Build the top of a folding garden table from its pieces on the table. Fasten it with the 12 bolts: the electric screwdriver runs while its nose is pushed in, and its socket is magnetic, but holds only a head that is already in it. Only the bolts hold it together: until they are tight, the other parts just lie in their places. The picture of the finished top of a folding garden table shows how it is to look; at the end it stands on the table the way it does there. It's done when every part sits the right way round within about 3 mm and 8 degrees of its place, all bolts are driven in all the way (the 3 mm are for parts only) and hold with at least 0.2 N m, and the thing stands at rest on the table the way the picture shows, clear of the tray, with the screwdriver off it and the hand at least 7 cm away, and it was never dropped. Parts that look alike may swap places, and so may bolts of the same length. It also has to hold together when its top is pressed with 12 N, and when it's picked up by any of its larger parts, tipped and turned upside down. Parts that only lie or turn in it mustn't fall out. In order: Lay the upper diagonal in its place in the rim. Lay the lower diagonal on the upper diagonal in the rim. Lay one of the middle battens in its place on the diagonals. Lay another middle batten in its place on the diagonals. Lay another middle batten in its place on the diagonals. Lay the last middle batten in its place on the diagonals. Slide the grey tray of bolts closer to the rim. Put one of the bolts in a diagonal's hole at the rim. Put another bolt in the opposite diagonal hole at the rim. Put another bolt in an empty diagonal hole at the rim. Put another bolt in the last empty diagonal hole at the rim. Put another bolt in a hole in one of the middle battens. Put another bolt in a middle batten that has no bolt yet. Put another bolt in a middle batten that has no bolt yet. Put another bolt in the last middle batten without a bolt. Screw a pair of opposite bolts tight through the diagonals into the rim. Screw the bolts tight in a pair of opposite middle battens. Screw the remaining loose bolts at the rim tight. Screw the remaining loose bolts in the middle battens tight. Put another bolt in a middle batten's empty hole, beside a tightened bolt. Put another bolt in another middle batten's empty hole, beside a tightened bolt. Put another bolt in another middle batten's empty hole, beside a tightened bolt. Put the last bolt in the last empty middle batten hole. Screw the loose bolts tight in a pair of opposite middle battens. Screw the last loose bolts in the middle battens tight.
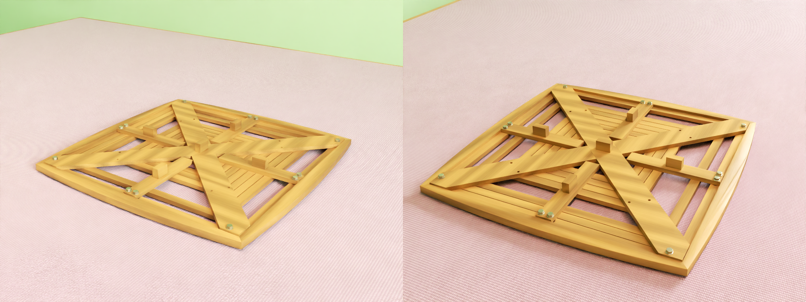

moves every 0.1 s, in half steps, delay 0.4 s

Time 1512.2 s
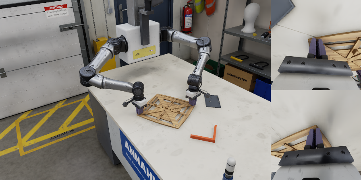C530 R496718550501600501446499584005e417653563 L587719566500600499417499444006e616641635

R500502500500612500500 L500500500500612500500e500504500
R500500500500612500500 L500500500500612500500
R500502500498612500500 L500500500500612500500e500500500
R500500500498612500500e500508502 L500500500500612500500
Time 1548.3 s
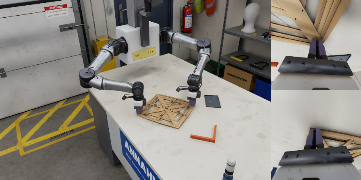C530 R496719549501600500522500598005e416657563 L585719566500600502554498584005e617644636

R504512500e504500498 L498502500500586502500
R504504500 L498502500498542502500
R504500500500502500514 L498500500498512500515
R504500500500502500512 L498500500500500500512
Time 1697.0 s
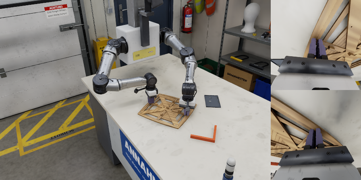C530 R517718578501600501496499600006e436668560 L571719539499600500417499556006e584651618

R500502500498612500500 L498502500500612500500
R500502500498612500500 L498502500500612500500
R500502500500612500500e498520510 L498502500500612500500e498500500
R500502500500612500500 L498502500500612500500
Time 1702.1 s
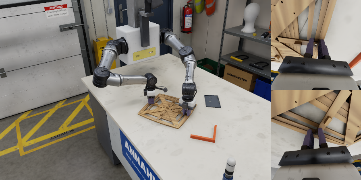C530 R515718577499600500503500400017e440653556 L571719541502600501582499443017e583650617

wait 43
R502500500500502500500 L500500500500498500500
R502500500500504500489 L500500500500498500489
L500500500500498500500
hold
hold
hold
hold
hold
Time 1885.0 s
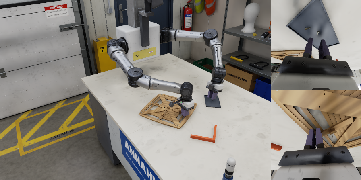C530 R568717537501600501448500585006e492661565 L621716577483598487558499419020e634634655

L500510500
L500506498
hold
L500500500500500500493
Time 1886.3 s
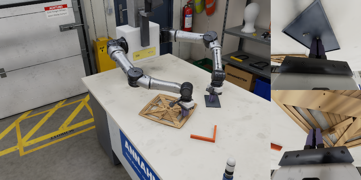C530 R568717537501600501448500585006e492661565 L621721577483598487559499420002e633637654

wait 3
L500494500
L500486500
L500482500
L500484500
hold
hold
L500500500
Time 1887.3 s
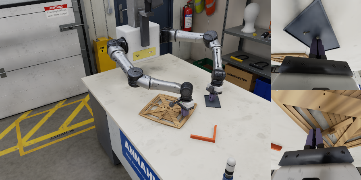C530 R568717537501600501448500585006e492661565 L621719577484598487559499420002e633636655

hold
hold
hold
hold
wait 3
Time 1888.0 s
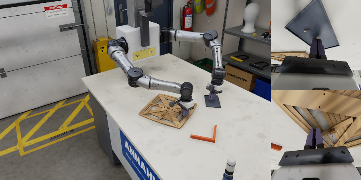C530 R568717537501600501448500585006e492661565 L621717577484598487559499420002e633635655

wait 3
L500496500
R500504500 L500484500500502500500
R500506500 L500470500498508502500
R502508502 L496464500494520502500
R502506500 L492466502490536504500e508492514
L490478504486552506500
L490488504480564508500
R500504498 L488494504476568508500
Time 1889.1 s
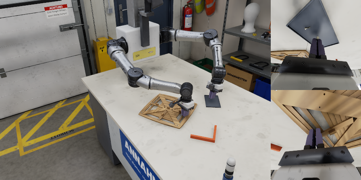C530 R568717537501600501448500585006e492661565 L621714577483598487557499418002e634633656

R498504498 L488494502474566508500e510524516
R498504500 L488492502472566506500
L488492502468564506500
R500504502 L486494504466562506500
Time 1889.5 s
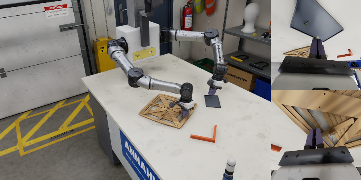C530 R568718537501600501448499585006e492661566 L619709578473595484524491403002e636635660

L486494506466560506500
R502504502 L486494504464560507500e504524512
L488492504460560505500
R500504500 L488490504458560505500
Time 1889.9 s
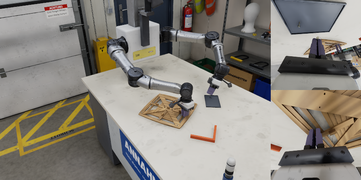C530 R568718537501600501448500585006e492661566 L616707578457588481471467410002e639643665

R500504500500500500514 L488490504456558505500
R500504500500500500506 L488494504456554505500
L488494504454552505500e498524510
L488492504450550505500
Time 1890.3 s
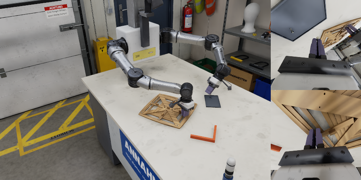C530 R568718537501600501448499585006e492662565 L614706578446581479442446440002e640647667

R502498500 L488492504448550503500
R500494500 L488494504448548503500
R500484502 L488492504446546503500
R500470502500502500500 L488492504444544503500
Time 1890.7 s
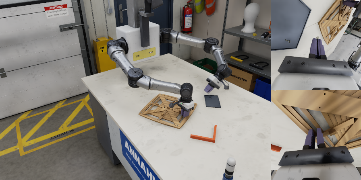C530 R568718537501600501448499585014e492661566 L611704579433572479429431490002e640654669

R502454506500504500500 L488492504444542503500e494524504
R506444522500508500504 L488490502442540505500
R511446542500514500500 L488490502440538505500
R513454564500520500500 L488494504438536503500
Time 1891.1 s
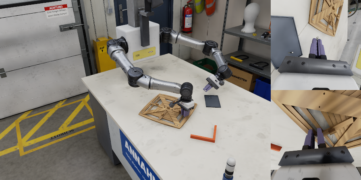C530 R568717537501600501448500585012e492660565 L608702579423561479437436543002e639660671

R517456578500526500500 L486492504440532503500
R519458586502528500497 L480494502450524503500e494520502
R521458588502528500500 L472496496464518501500
R521460586500528500500 L466496494482510500500
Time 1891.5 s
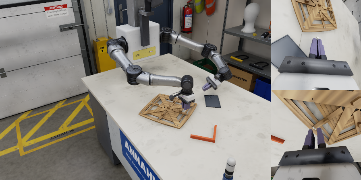C530 R570706542501600501454500589015e490655564 L605699580415548479458462583002e637667672

R521460582500528500500 L464498493494504500500
R523464578502526502500 L472500494
R527474568502522500500 L484500496
R533488546500514500500
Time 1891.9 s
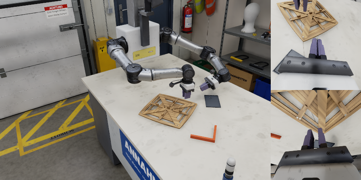C530 R575695562501600501475500597016e492652564 L599697580410539480478498598002e635672672

R536502525500506500500
R538510511
R536512503
R528512502500500500500 L498500500
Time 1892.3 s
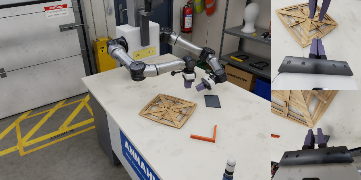C530 R579688576501600501492499600013e497650566 L594697579410538481479499598002e634673671

R518510500
R510508500
R504504500
hold
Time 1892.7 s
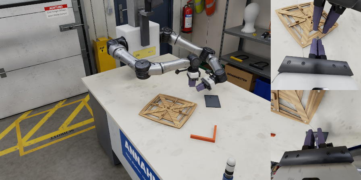C530 R587690580501600501495499600013e505650571 L594697579410538481479499598002e634673671

hold
hold
hold
hold
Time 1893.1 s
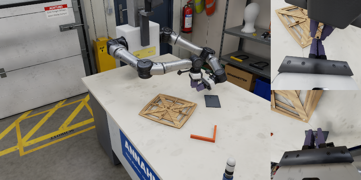C530 R590691580501600501495499600013e508651573 L594697579410538481479499598002e634673671

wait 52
R500500500500500500487
hold
hold
hold
hold
hold
hold
hold
L500500500500500500514
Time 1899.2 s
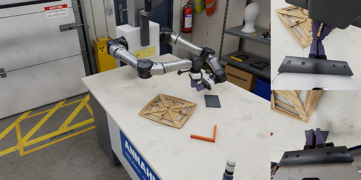C530 R590691580501600501495499600006e508651573 L594697579410538481478499598002e634673671

L500500500500500500510
hold
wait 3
R498498500 L504502500
R496494500 L508504502
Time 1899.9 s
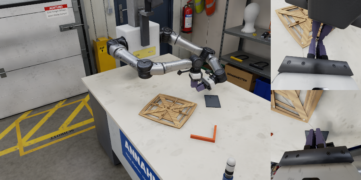C530 R590691580501600501495499600006e508651573 L594697579410538481478499598011e634673671

R488492500500502500500 L518506506
R476492502e478508486 L534510509
R458504507500506500500 L552508513
R442524513500510500500 L568502515
R430538517500514500500 L570502515496502490510e512480508
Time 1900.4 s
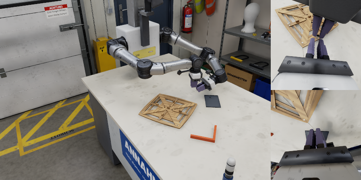C530 R590691580501600501495499600006e507650572 L595697579410538481479499598012e634673671

R424544519502516502500 L558504511492504474500
R424548519502516502500 L542508505487508458500
R428546517500514502500 L528512502483512444500
R438548513500512502500 L520514498483516434500
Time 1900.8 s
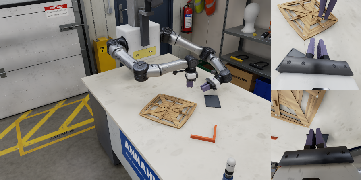C530 R581692581502600500500500600006e499654568 L606699582410538481478499598012e635673673

R456548511502508500500 L518516498485520428500
R474546506500504500500 L522514498487522428500e510456500
R490540502500502500500 L524512498491524432500
R498530502 L524510498497528432500
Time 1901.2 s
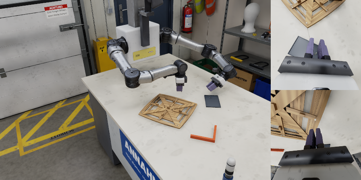C530 R565702585501600500511500599006e485662563 L616701583423561480486514598020e639666674

R500518500 L520510498501528434500
R498508500 L520510498505528438500
R500504500 L520514500509526440500
L516520500509520452500e494484474
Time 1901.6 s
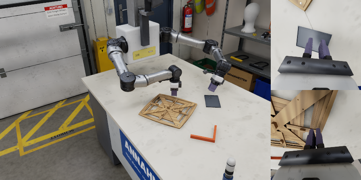C530 R558712587501600501515499599006e479667563 L620704583462591482514525596022e641657674

L510530500506514470500
R500498500 L506534500504508486500
L500528500
L500520500
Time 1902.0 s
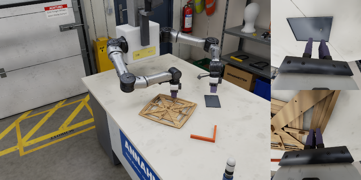C530 R558715587501600501516499599006e479669563 L625707583505599488543508590022e640652669

hold
L500502500
hold
hold
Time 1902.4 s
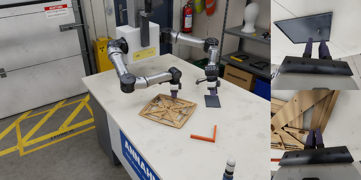C530 R558714587501600501515499599006e479669563 L626714583519598491549499587022e638653666

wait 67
R500502500
R502506500
hold
R500504500
hold
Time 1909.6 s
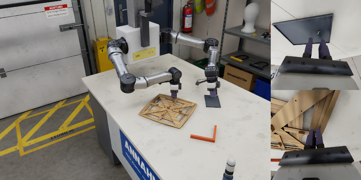C530 R558715587501600501515499599006e479669563 L626715583519598490549499587022e638654666

R498502500
R500502500
R500504500
hold
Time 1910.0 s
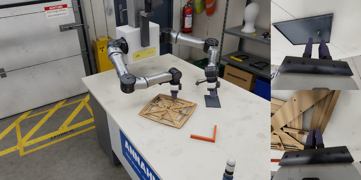C530 R559715587501600501515499599006e479670563 L626715583519598490549499587022e638654666

R500502500
R500502500
hold
hold
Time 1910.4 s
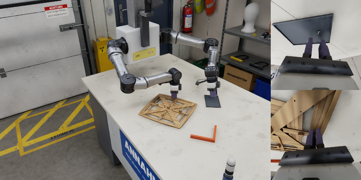C530 R558716587501600501515499599006e479670563 L626715583519598490549499587022e638654666

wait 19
R500502500 L500500502
R500504500 L500500502500500498500
R502506500 L500500502
R502508500 L500500502
hold
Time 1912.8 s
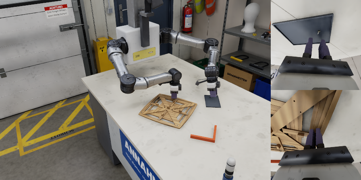C530 R558717587501600501515499599006e479670563 L626715583519598490549499587022e638654666

R500502498
hold
R498502500
L500498500
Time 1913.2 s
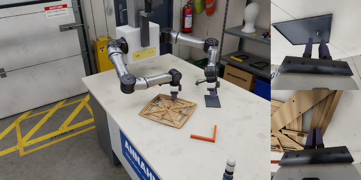C530 R558718587501600501515499599006e479671563 L626715583519598490549499587022e639653666

R498502502
R500502502
hold
R502502502
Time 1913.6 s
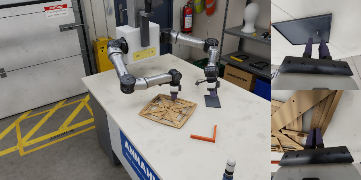C530 R558718587501600501515499599006e479671563 L626715583519598490549499587022e639653666

R502502500
hold
R500502500500500500514
R500502502500500500506
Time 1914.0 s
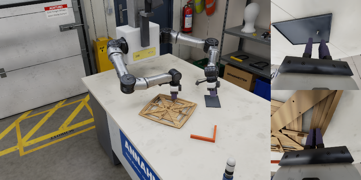C530 R558718587501600500516499599006e479671563 L626715583519598490549499587022e639653666

hold
hold
hold
hold
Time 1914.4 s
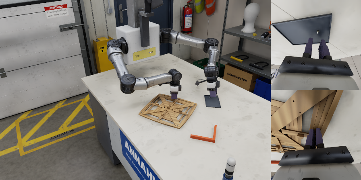C530 R558718587501600501515499599006e479671563 L626715583519598490549499587022e639653666

hold
hold
hold
R500496500
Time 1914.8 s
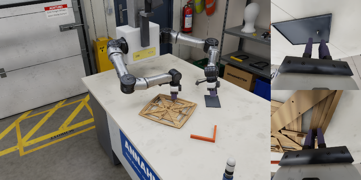C530 R558718588501600501515499599012e479671564 L626715584519598490549499587022e639653666

R500490500
R500476498
R498462498500500500504
R490446492500496500500
R478434486500492500500
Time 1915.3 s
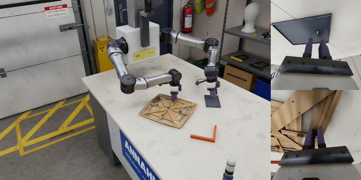C530 R558718587501600501515499599012e479671563 L626715583519598490549499587022e639653666

R462428477500488500500
R448430471500484502497
R444434467500482502500
R448438469500482500500
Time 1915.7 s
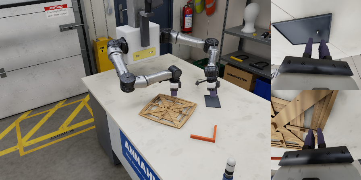C530 R558710587501600501514499599012e479667562 L626715584519598490549499587022e639653666

R460450477500486500500
R474468484500490502500
R488484492
R496496498
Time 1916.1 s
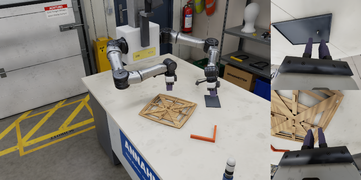C530 R547694581501600500503499600016e469658557 L626715583519598490549499587022e639653666

hold
hold
hold
hold
